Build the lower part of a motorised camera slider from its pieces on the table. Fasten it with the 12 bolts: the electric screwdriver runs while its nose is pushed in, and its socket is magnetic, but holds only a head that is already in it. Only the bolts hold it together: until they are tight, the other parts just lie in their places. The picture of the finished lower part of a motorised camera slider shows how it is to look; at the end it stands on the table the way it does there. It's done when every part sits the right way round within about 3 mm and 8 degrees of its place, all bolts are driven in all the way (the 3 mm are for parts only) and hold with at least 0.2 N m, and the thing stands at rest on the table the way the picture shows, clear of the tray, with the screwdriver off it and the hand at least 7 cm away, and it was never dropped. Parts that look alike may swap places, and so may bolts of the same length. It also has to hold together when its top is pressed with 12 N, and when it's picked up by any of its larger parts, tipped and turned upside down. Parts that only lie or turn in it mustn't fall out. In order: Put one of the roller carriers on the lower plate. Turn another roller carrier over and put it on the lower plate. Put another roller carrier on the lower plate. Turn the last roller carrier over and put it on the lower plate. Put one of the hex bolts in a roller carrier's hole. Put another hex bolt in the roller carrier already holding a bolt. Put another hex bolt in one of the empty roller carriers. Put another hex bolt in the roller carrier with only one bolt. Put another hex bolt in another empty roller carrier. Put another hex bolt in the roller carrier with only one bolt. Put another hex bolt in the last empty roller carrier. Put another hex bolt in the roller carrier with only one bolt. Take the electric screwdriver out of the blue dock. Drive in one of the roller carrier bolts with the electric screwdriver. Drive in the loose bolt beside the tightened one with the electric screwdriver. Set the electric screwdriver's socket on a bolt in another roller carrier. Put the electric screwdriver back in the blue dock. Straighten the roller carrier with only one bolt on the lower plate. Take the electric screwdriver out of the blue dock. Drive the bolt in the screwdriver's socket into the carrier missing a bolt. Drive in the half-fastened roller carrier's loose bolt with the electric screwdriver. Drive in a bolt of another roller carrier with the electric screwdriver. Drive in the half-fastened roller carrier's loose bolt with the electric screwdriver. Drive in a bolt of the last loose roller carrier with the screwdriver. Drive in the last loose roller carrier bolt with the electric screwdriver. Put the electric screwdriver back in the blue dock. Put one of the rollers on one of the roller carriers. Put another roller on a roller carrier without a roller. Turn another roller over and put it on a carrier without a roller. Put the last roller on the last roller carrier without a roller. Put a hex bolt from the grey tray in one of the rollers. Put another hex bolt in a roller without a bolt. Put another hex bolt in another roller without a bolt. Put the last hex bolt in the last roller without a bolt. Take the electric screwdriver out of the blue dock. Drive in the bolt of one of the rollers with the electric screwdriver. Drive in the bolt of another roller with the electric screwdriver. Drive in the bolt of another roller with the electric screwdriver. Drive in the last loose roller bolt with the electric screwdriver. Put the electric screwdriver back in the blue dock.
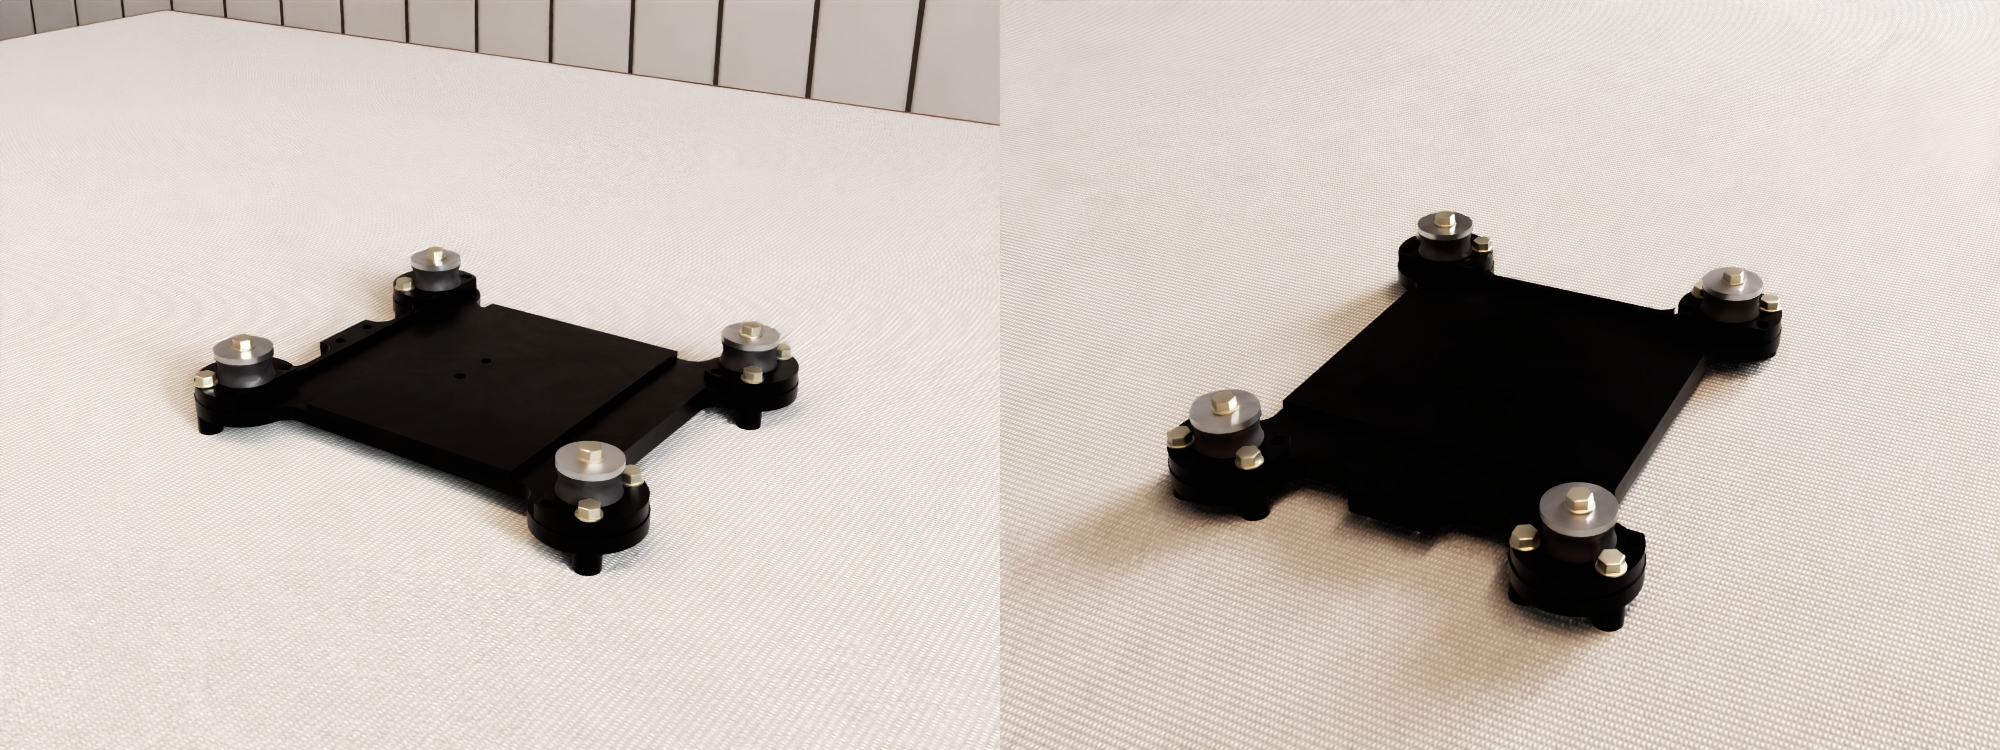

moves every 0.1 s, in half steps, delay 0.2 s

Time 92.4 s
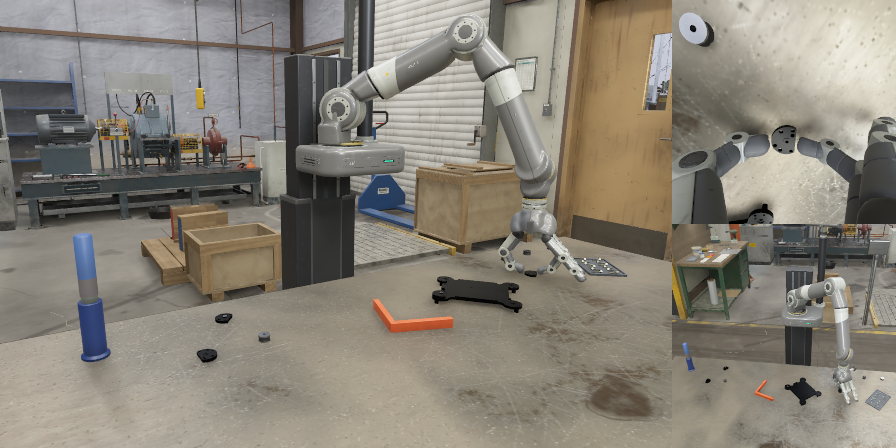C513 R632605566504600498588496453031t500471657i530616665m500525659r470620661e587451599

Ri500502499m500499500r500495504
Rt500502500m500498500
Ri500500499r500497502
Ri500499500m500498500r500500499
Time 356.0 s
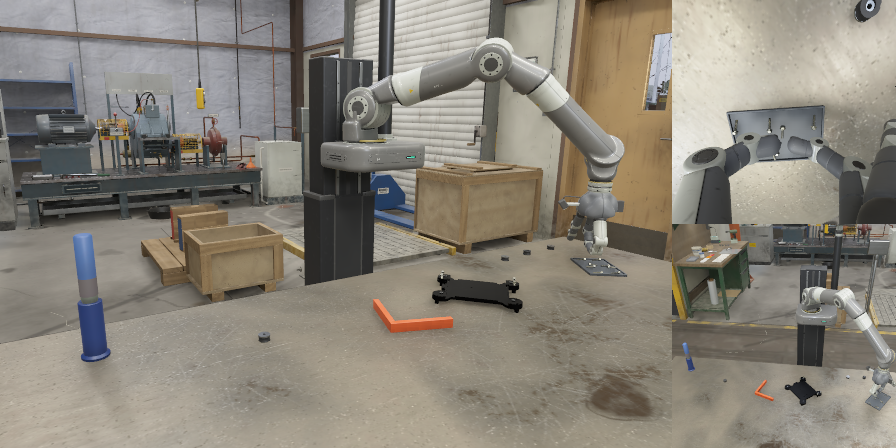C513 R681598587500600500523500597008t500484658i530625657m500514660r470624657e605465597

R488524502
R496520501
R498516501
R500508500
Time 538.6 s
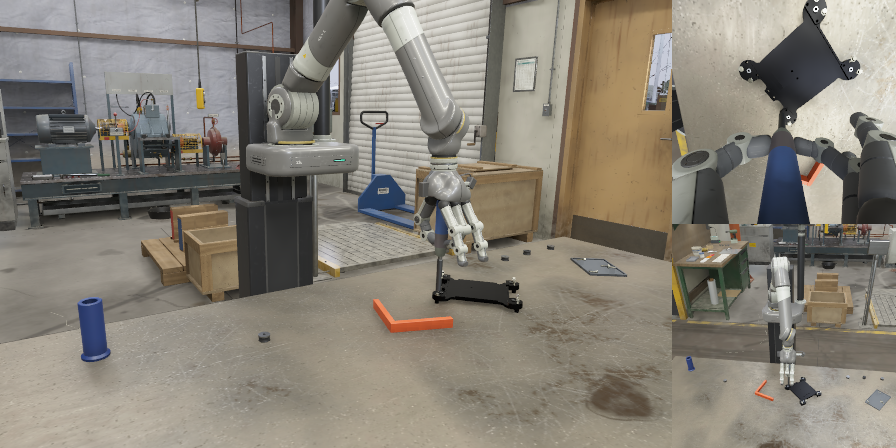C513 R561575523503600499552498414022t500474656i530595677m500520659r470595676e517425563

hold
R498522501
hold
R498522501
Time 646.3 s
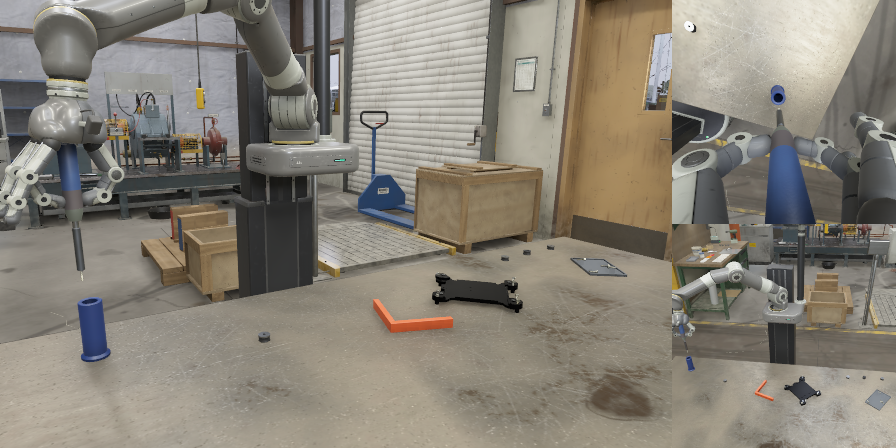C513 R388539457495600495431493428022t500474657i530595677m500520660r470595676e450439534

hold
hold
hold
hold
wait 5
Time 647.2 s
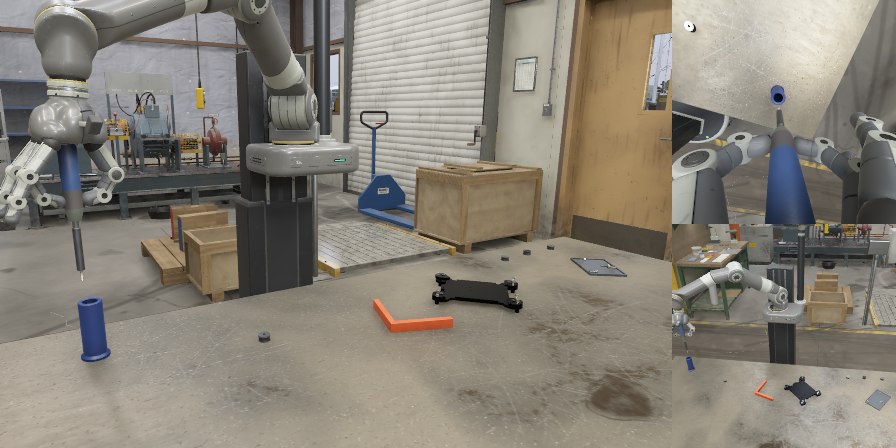C513 R388539457495600495432493427022t500474657i530595677m500520660r470595676e450438534

hold
hold
hold
hold
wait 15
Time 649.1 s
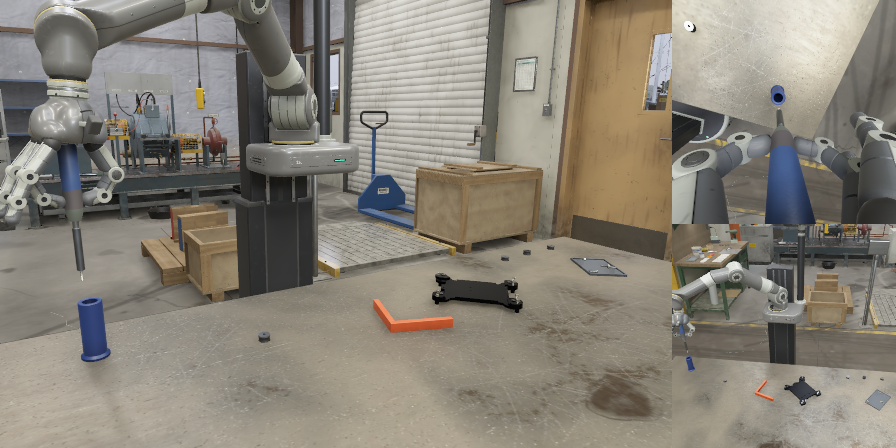C513 R388539457495600495432493427022t500474657i530595677m500520660r470595676e450438534

hold
hold
hold
hold
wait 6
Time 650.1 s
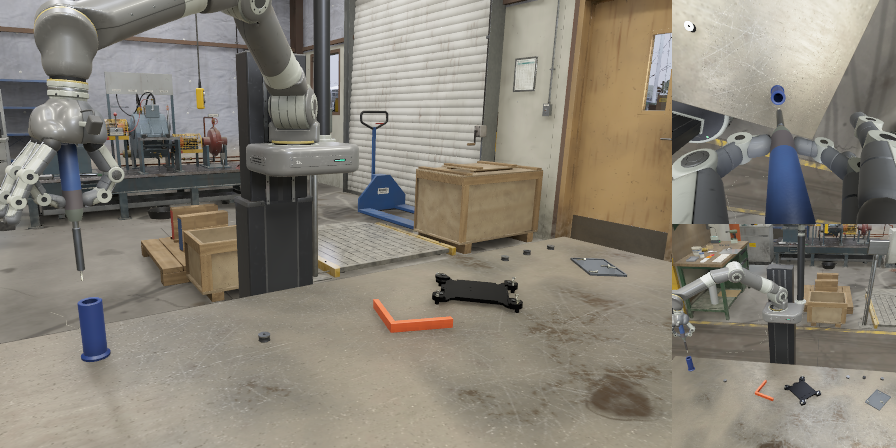C513 R388539457495600495432493427022t500474657i530595677m500520660r470595676e450438534

hold
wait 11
R502500499
R508506494
R514512488
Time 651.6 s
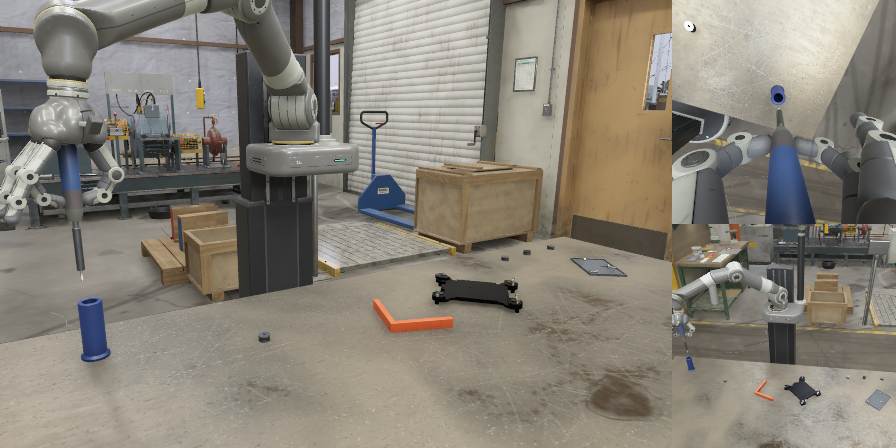C513 R388539457495600495431493428022t500474657i530595677m500520660r470595676e450439534

R518518485
R518520487503500500500
R512522492
R506522495
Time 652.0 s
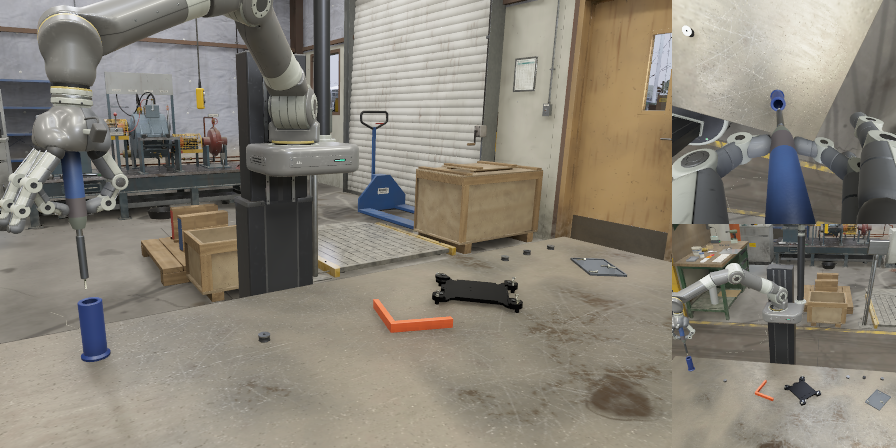C513 R391543454495600496431494427022t500474657i530595677m500520660r470595676e451441531

R503520497
R501520502
R501522502
R500524500
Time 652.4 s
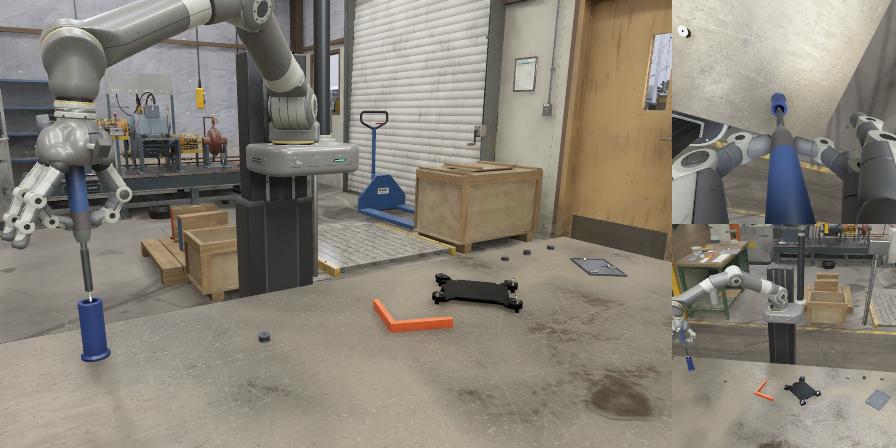C513 R392548453495600496431494427022t500474657i530595677m500520660r470595676e451443530

R500528500
R500534500
R500540500
R500540500
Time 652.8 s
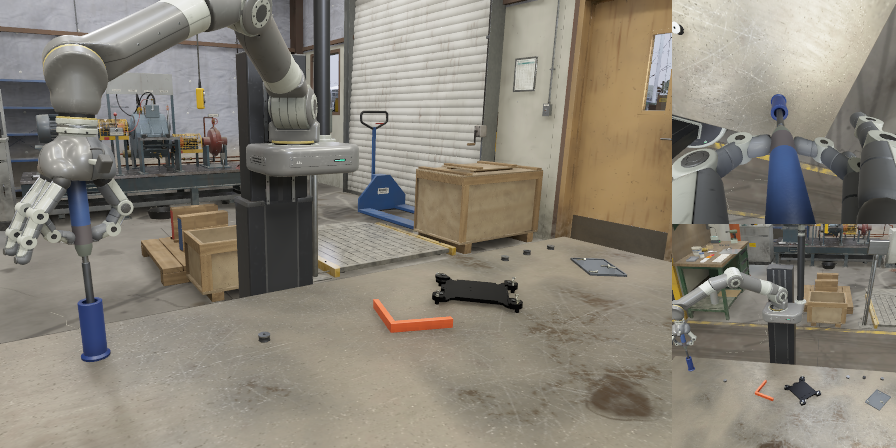C513 R392554453495600496431494427022t500474657i530595677m500520660r470595676e450446529

R500542503
R500540503
R500530503
R498518501
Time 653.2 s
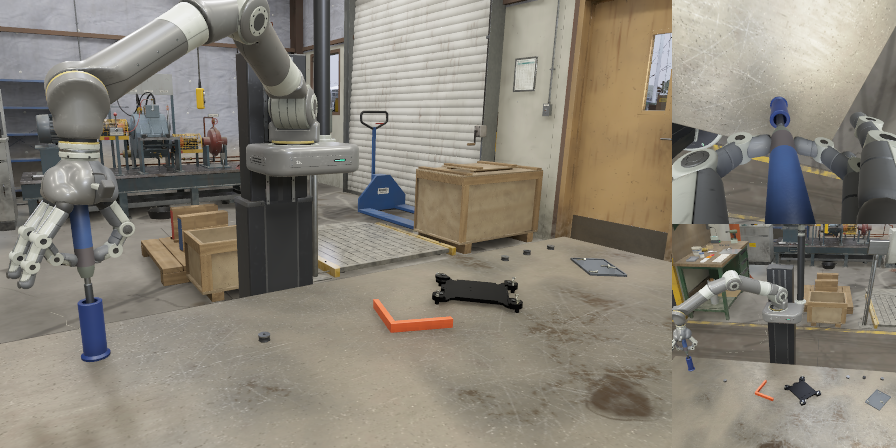C513 R392565453495600497431494427022t500474657i530595677m500520660r470595676e449451526

R500506500
hold
hold
hold
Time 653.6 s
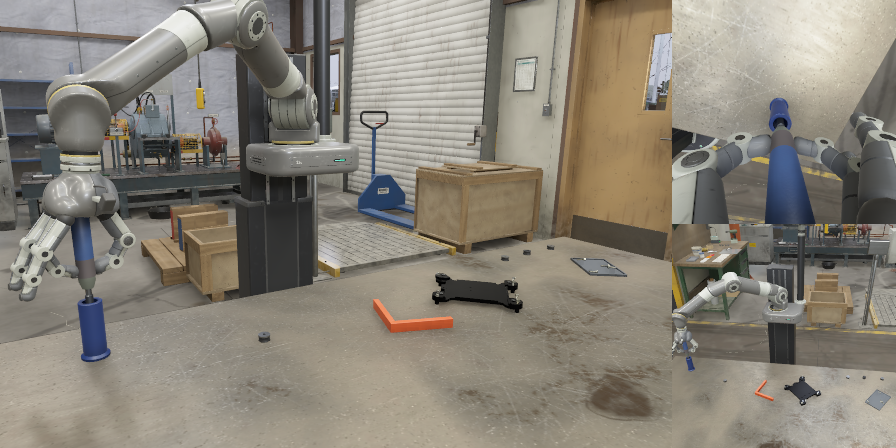C513 R392568453495600496431494427022t500474657i530595677m500520660r470595676e449453525

hold
R500500500
R501504502
R501506502
R500506500m500476486
R500504500
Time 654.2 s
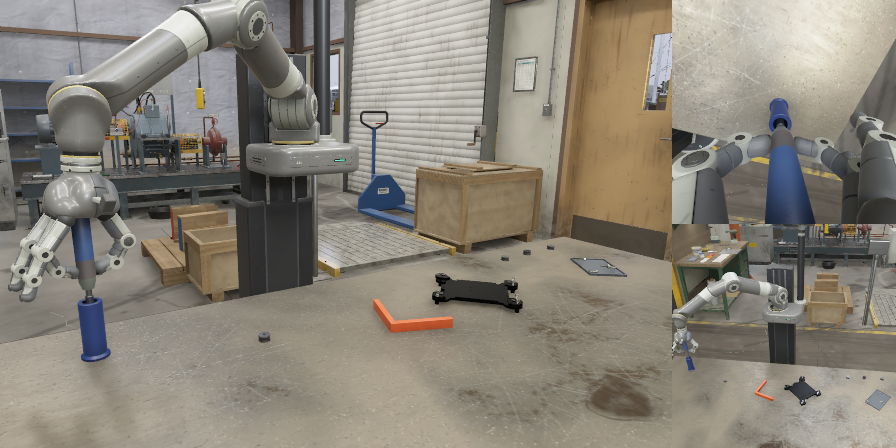C513 R392569453495600496431494427022t500474657i530595677m500520660r470595676e449453525

R500504500
R501504502
R501504502
R501506502
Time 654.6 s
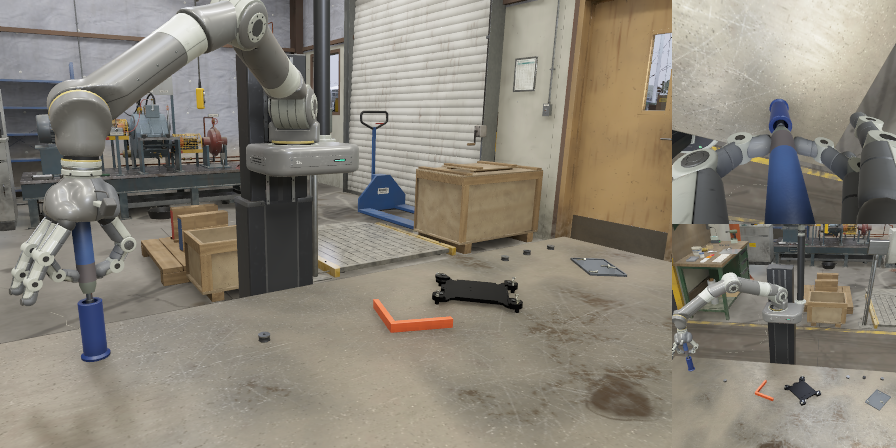C513 R392570453495600496431494427022t500474657i530595677m500520660r470595676e449454525

R500506500
R500504500
R501502502
R501504502
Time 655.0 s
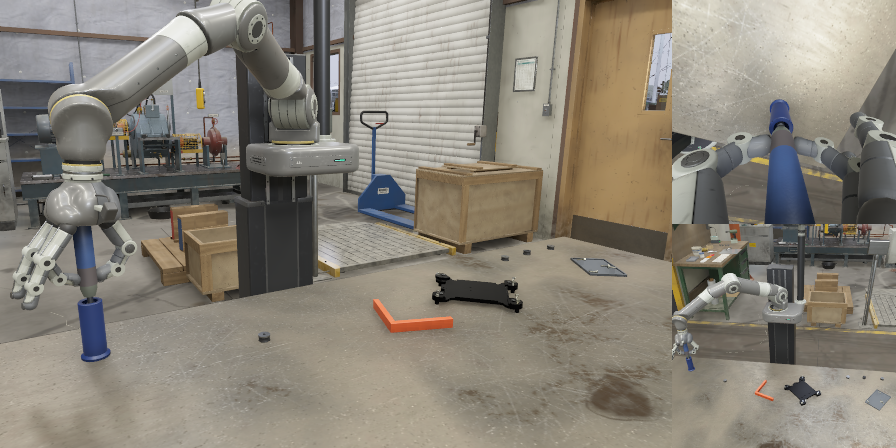C513 R392572453495600496431494427022t500474657i530595677m500520660r470595676e448454524

R500504500
R500504500
R500504500
hold
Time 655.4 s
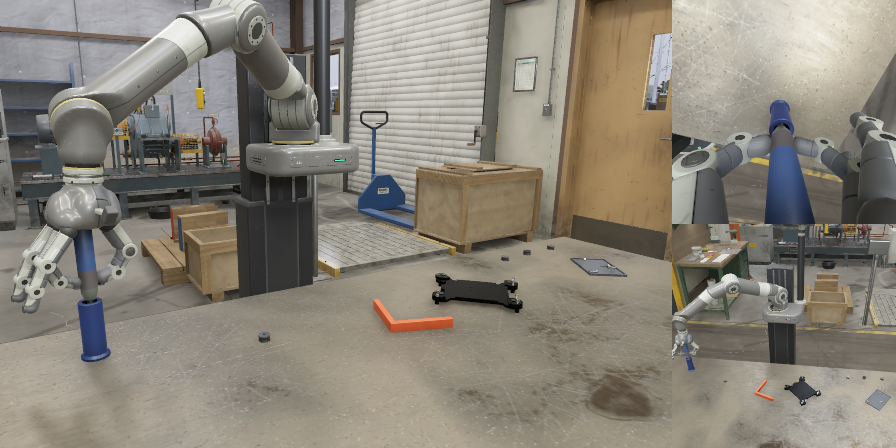C513 R392573453495600496431494427022t500474657i530595677m500520660r470595676e448455524

R500498500t500515492
hold
hold
hold
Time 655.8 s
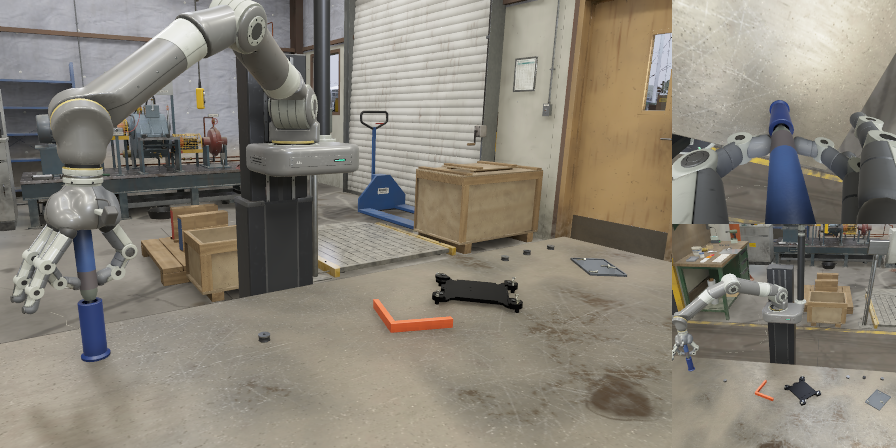C513 R392573453495600496431494427022t500474657i530595677m500520660r470595676e448455524

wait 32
Rm500477487
R500500500t500507497m500488495
Rt500499500m500499500
Rt500498500m500501500
Rt500497500m500502500
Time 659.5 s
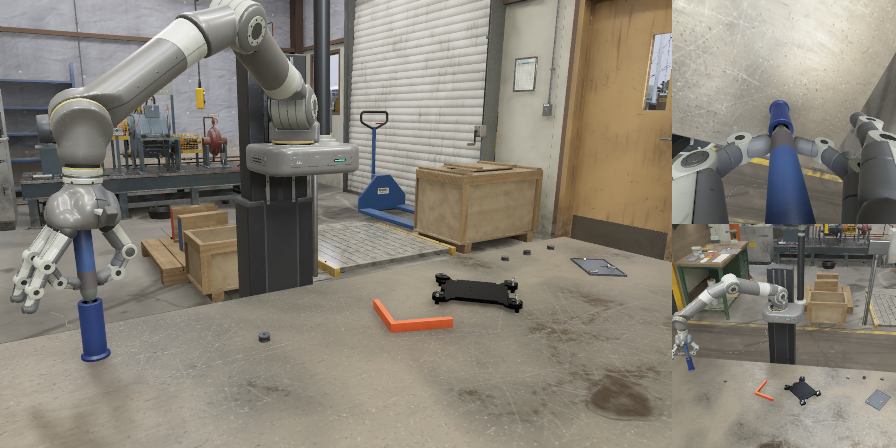C513 R392573453495600496431494427023t500474657i530595677m500520660r470595676e448455524

Rt500497500m500503500
Rt500496501i500510495m500506500r500510495
Rt500496500i500517491m500506499r500519490
Rt500499500i500522486m500504499r500523486
Rt500501500i500519487m500501500
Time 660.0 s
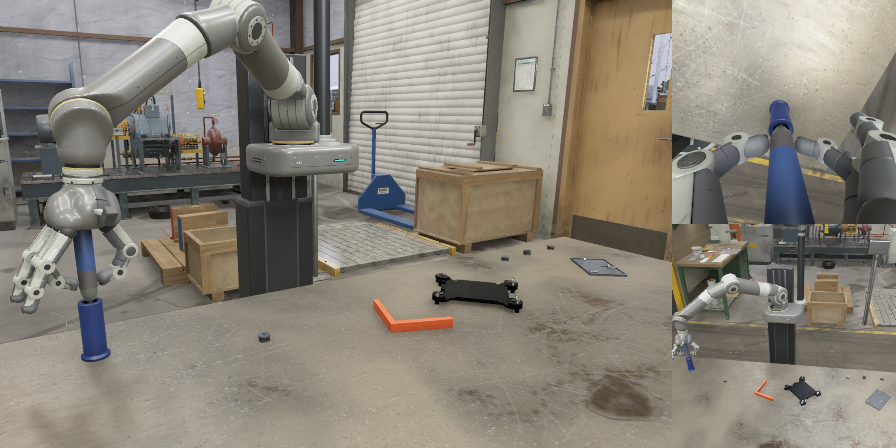C513 R392573453495600496431494427031t500470658i530596676m500524660r470596676e448455524

Rt500502500r500510492
Ri500508493r500508494
hold
Ri500503497r500504497
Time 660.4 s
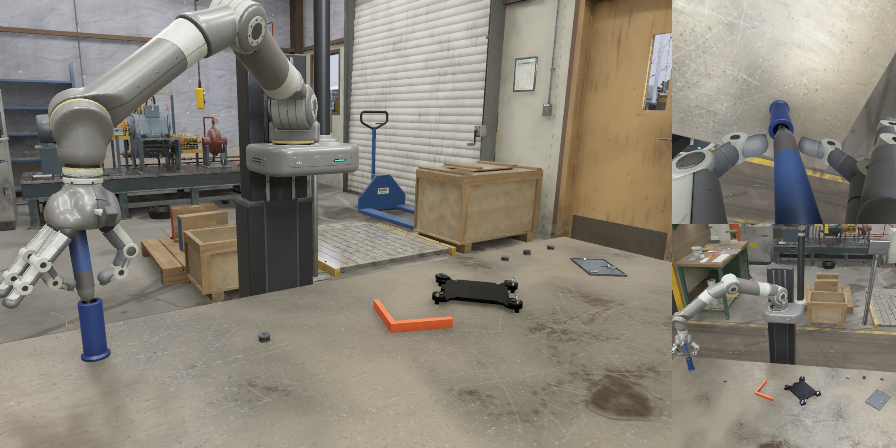C513 R392573453495600496431494427035t500469658i530621661m500528660r470619662e448455524

Ri500505496
hold
hold
Ri500501499
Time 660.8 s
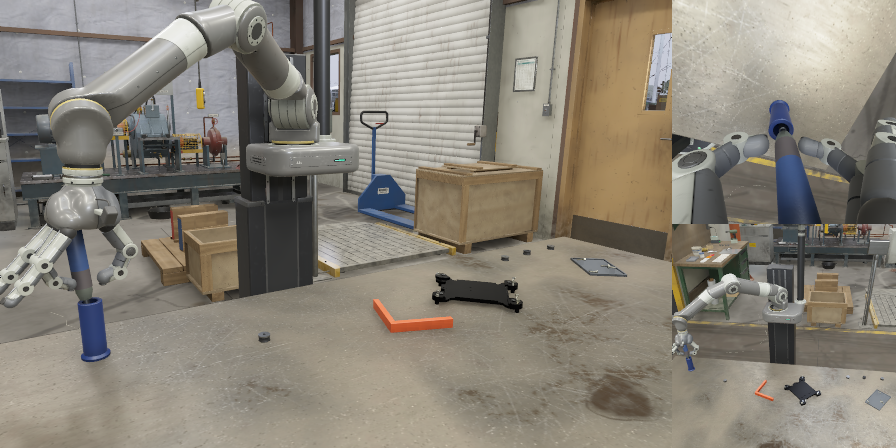C513 R392573453495600496431494427034t500470658i530622659m500527660r470624658e448455524

hold
hold
hold
hold
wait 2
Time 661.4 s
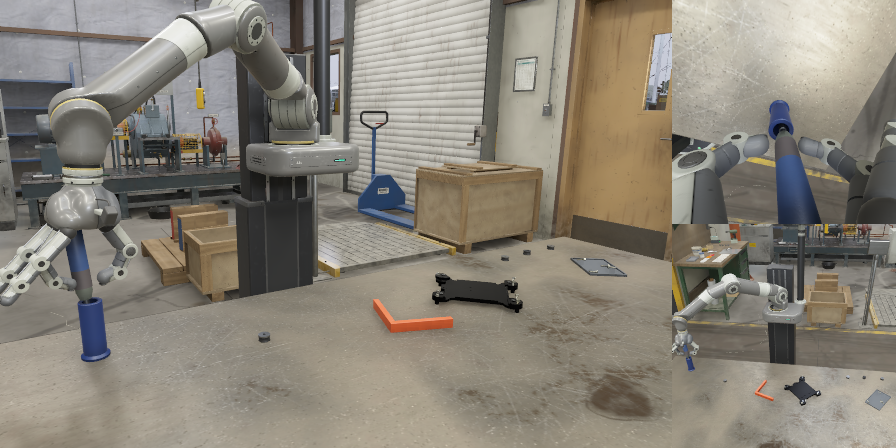C513 R392573453495600496431494427034t500470658i530624657m500527660r470625657e448455524

hold
hold
hold
hold
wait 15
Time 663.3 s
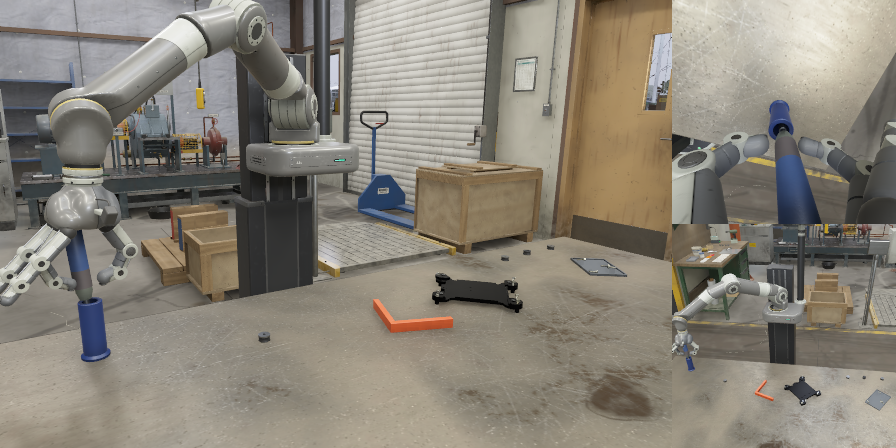C513 R392573453495600496431494427034t500470658i530624657m500527660r470625657e448455524

hold
hold
hold
hold
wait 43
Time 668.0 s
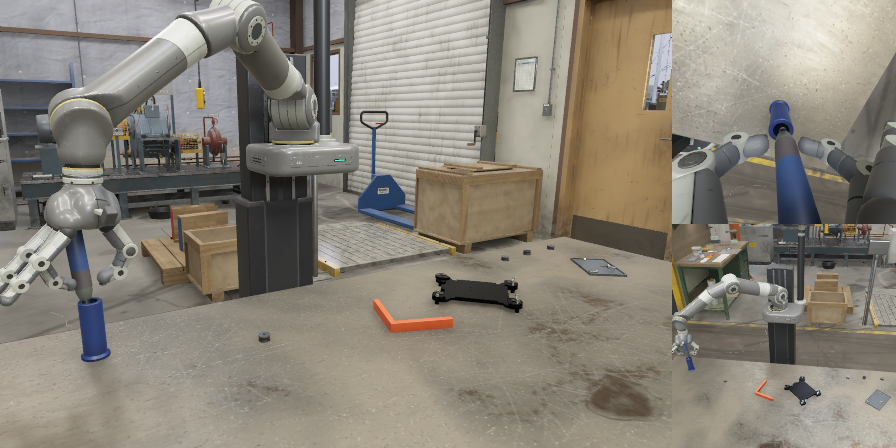C513 R392573453495600496431494427034t500470658i530624657m500527660r470625657e448455524

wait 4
Rt500498500m500502500
hold
R498498501
R496498501
R496498501
R498498501
R498498501
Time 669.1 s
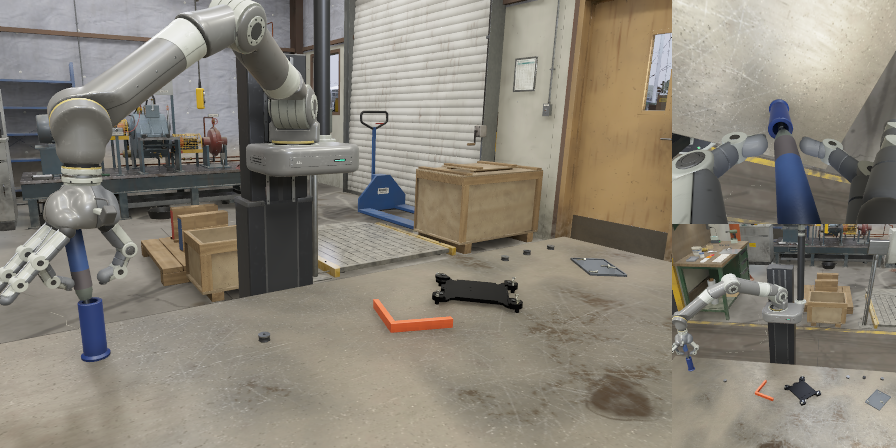C513 R392573453495600496431494427038t500468658i530624657m500529660r470625657e448455524

hold
hold
hold
hold
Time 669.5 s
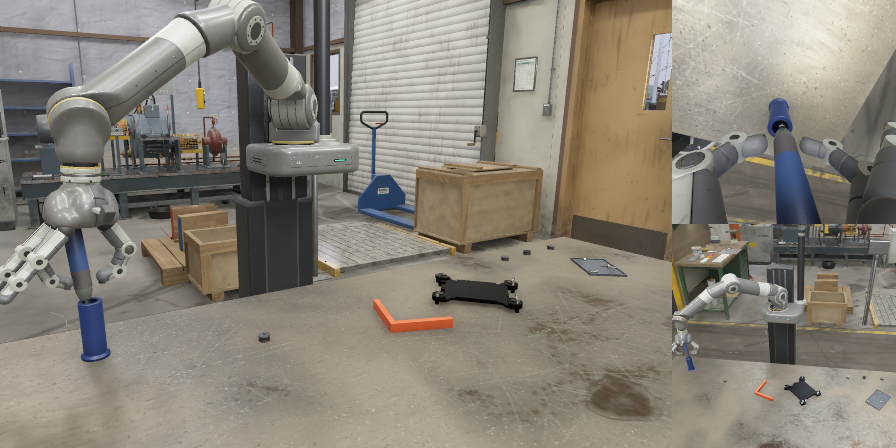C513 R391573454495600496431494427038t500468658i530624657m500529660r470625657e448455524

hold
hold
hold
hold
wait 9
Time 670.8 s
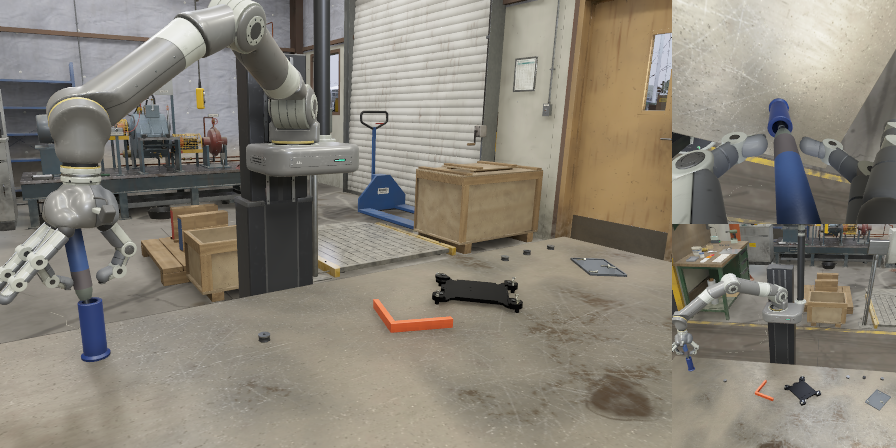C513 R391573453495600496431494427038t500468658i530624657m500529660r470625657e448455524

hold
hold
hold
hold
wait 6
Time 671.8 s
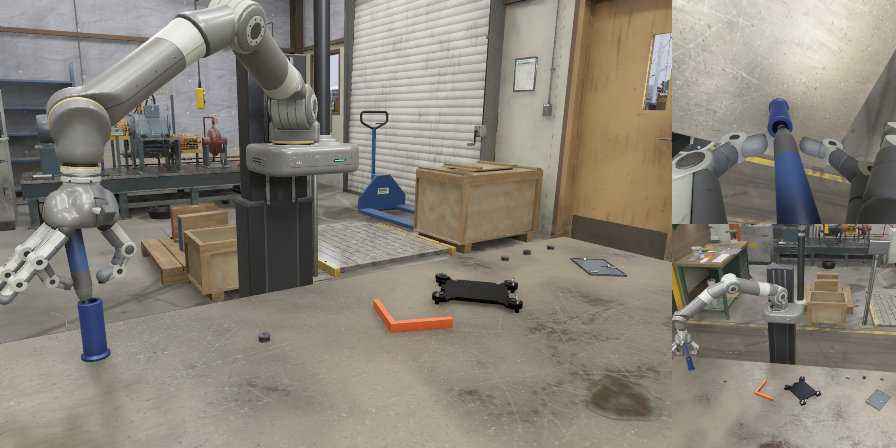C513 R391573454495600496431494427038t500468658i530624657m500529660r470625657e448455524

hold
hold
hold
hold
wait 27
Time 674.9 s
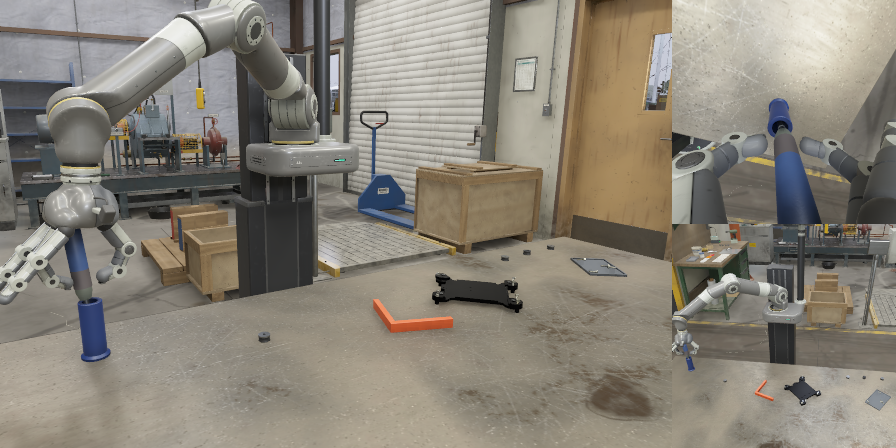C513 R391573454495600496431494427038t500468658i530624657m500529660r470625657e448455524

hold
hold
hold
hold
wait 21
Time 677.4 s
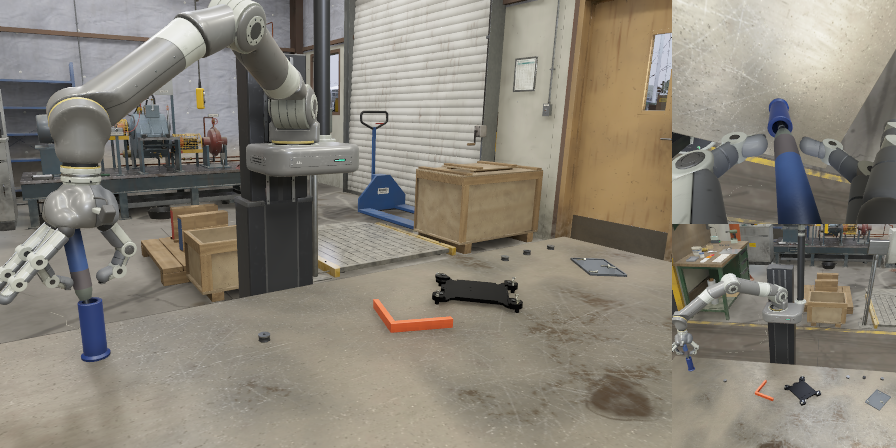C513 R391573453495600496431494427038t500468658i530624657m500529660r470625657e448455524

hold
hold
hold
hold
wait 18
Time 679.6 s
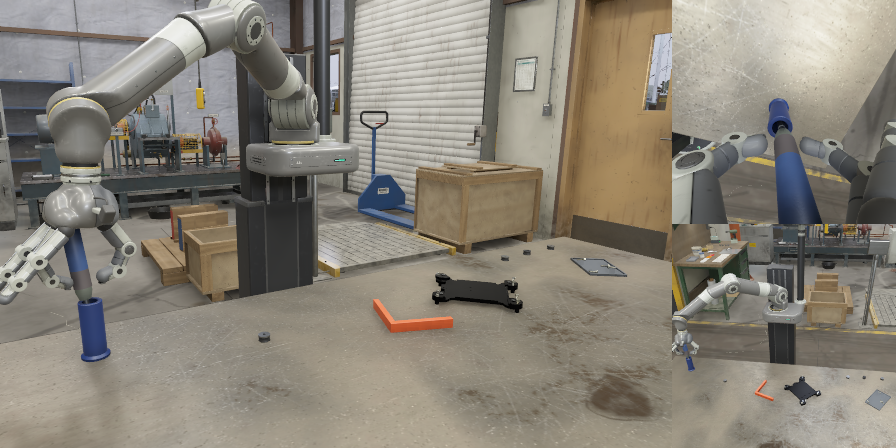C513 R391573454495600496431494427038t500468658i530624657m500529660r470625657e448455524

hold
hold
hold
hold
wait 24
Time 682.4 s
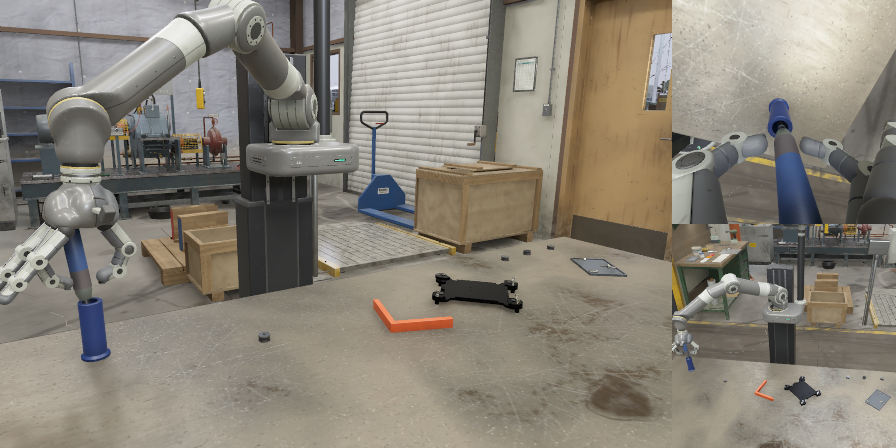C513 R391573454495600496431494427038t500468658i530624657m500529660r470625657e448455524

hold
hold
hold
hold
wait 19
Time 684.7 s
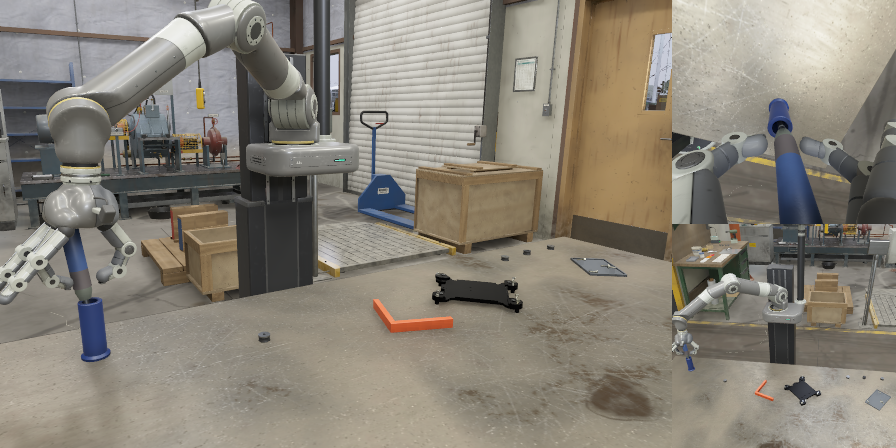C513 R391573454495600496431494427038t500468658i530624657m500529660r470625657e448455524

hold
hold
hold
hold
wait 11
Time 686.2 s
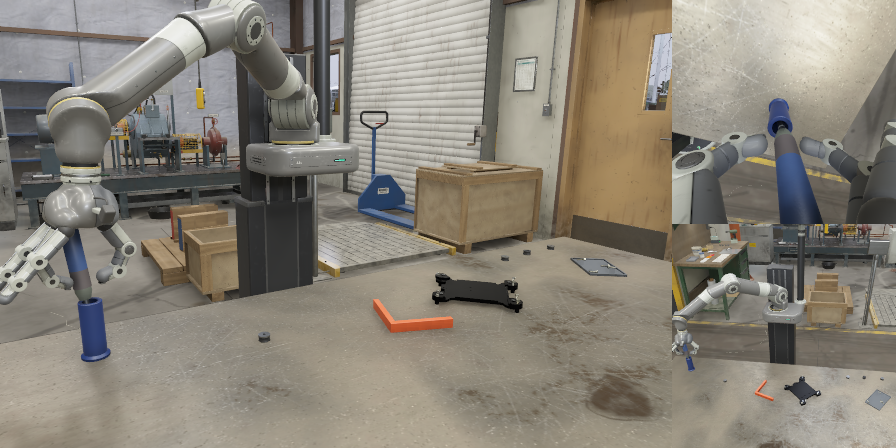C513 R391573454495600496431494427038t500468658i530624657m500529660r470625657e448455524

hold
hold
hold
hold
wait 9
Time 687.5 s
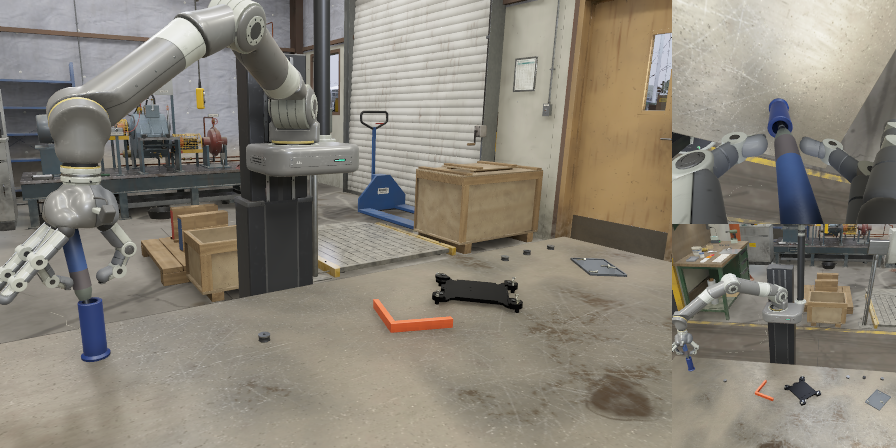C513 R391573454495600496431494427038t500468658i530624657m500529660r470625657e448455524

hold
hold
hold
hold
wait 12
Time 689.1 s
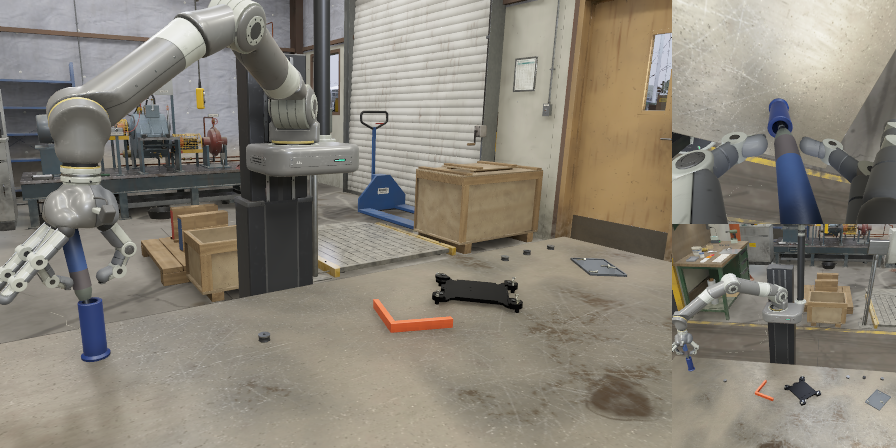C513 R391573454495600496431494427038t500468658i530624657m500529660r470625657e448455524

hold
hold
hold
hold
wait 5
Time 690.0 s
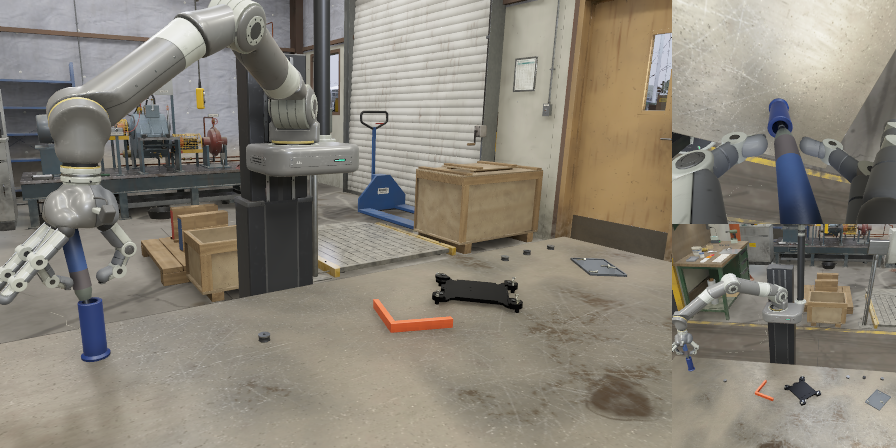C513 R391573454495600496431494427038t500468658i530624657m500529660r470625657e448455524

hold
hold
hold
hold
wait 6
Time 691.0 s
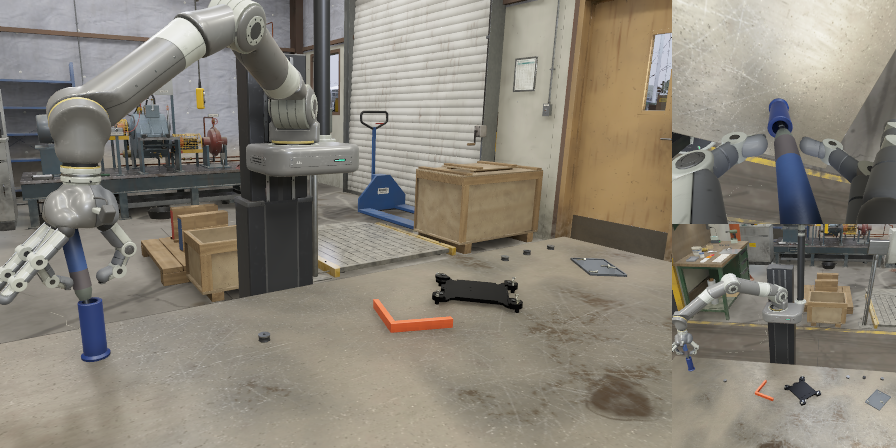C513 R391573454495600496431494427038t500468658i530624657m500529660r470625657e448455524

hold
hold
hold
hold
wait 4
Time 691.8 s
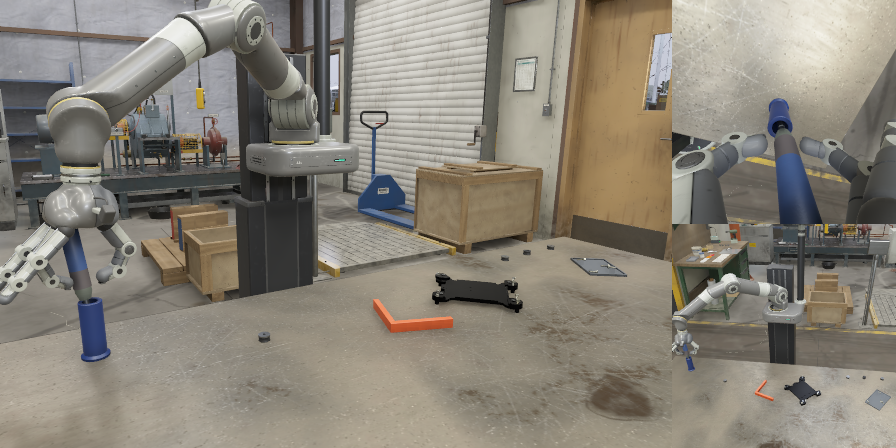C513 R391573454495600496431494427038t500468658i530624657m500529660r470625657e448455524

hold
hold
hold
hold
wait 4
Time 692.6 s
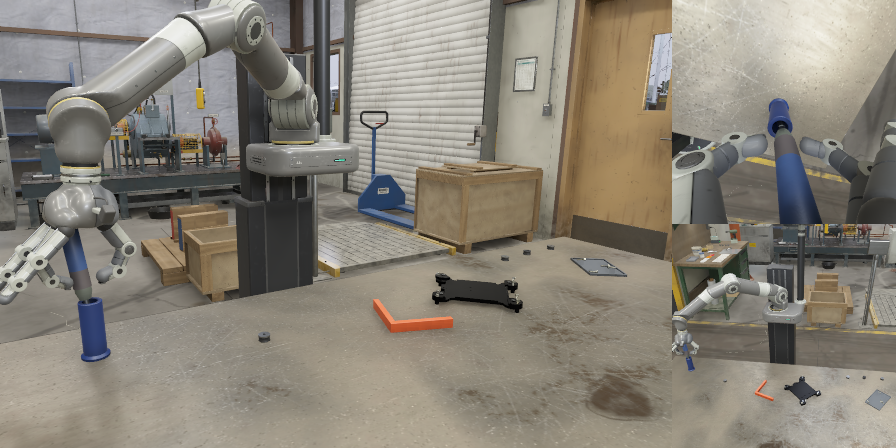C513 R391573454495600496431494427038t500468658i530624657m500529660r470625657e448455524

hold
hold
hold
hold
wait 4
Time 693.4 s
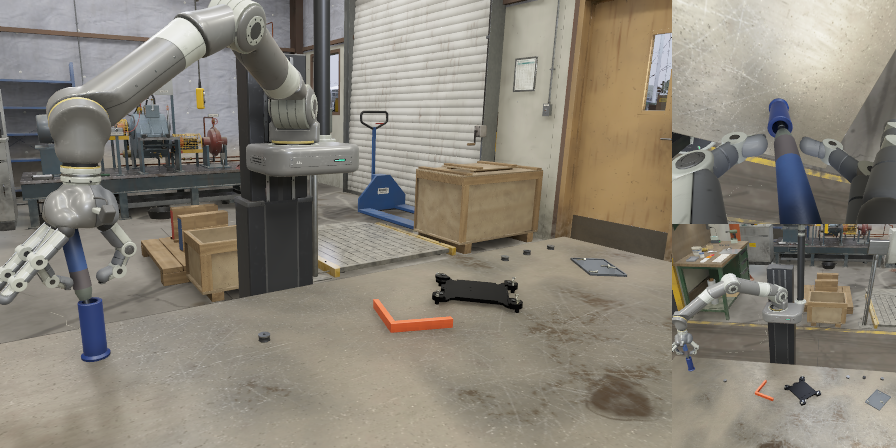C513 R391573454495600496431494427038t500468658i530624657m500529660r470625657e448455524

hold
hold
hold
hold
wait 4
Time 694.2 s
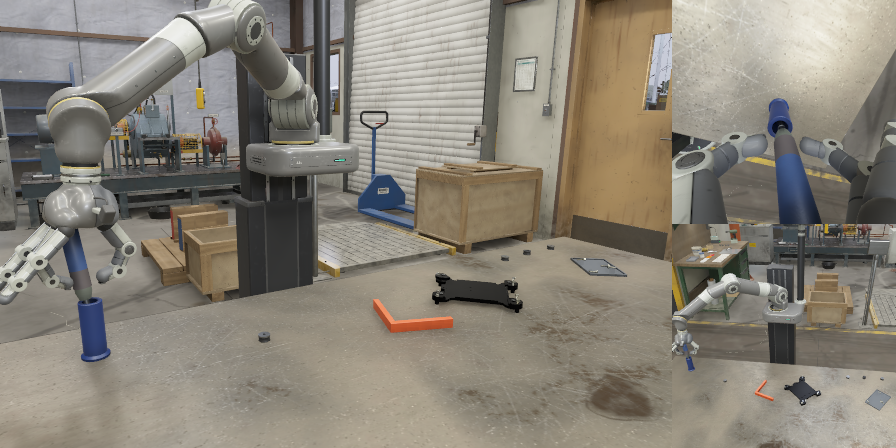C513 R391573454495600496431494427038t500468658i530624657m500529660r470625657e448455524

hold
hold
hold
hold
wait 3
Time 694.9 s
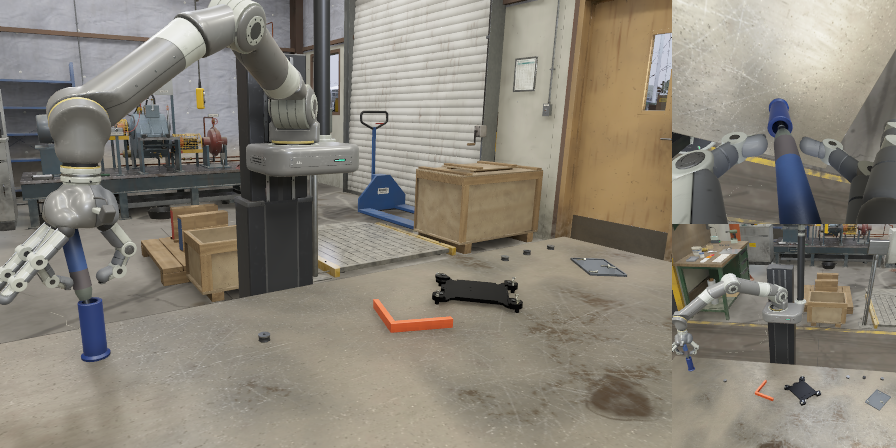C513 R391573454495600496431494427038t500468658i530624657m500529660r470625657e448455524

hold
hold
hold
hold
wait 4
